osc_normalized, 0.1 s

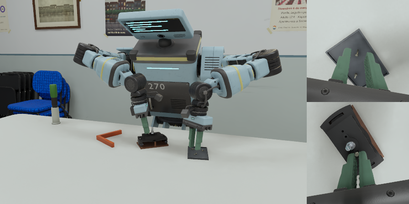R 463 17 67, -8 20 -98, 96 27 -2, 6. L 511 229 44, 7 -6 -100, -61 -79 0, 24. Base. Camera 1408 363 397, -93 -31 -20, -32 95 0

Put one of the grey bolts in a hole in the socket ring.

[0.002, -0.006, -0.006, 0.000, 0.000, 0.000, 0.94, 0.000, 0.000, 0.000, 0.000, 0.000, 0.000, 0.56, 0.000, 0.000, 0.000]
